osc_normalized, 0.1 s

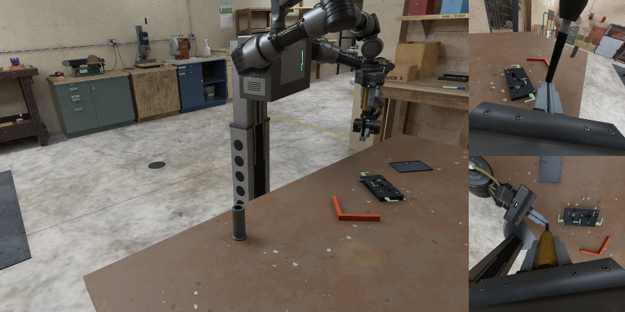R 466 11 308, 1 2 -100, 87 -50 0, 28. L 463 21 150, 17 -95 -25, -98 -17 0, 2. Base. Camera 857 -1283 624, -60 70 -39, 77 63 -5

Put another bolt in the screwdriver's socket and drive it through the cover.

[0.000, 0.000, 0.000, 0.000, 0.000, 0.000, 1.00, -0.001, -0.004, -0.008, 0.000, 0.000, 0.000, 1.00, 0.000, 0.000, 0.000]
